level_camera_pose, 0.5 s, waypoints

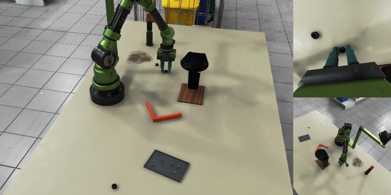R 100 884 1397, 0 100 0, 97 0 -22, 28. Camera 898, 0 61 79, 100 1 0
R525721599500600500597500478028

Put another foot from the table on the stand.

R525721599500600500598500478022
